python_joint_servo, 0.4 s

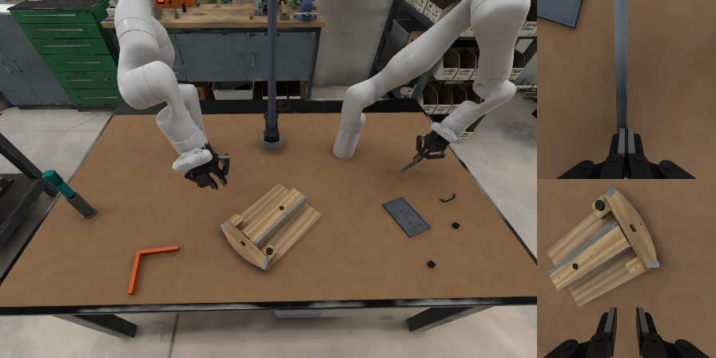R joints -6 17 -22 105 -11 57 4, 424 -170 235, -3 27 -96, 22 -94 -27, 20. L joints -32 36 51 121 -34 58 -20, 191 587 92, -3 -27 -96, -81 -56 18, 0. Camera 879 -33 772, -65 1 -76, 2 100 0
right.servo_j([-0.101, 0.289, -0.381, 1.834, -0.197, 0.997, 0.068])
right.gripper.move(0.020)
left.servo_j([-0.559, 0.635, 0.893, 2.104, -0.602, 1.007, -0.351])
left.gripper.move(0.000)

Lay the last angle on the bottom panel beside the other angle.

right.servo_j([0.166, 0.334, -0.380, 1.758, -0.125, 0.944, -0.323])
left.servo_j([-0.444, 0.688, 0.875, 2.105, -0.618, 1.234, -0.634])
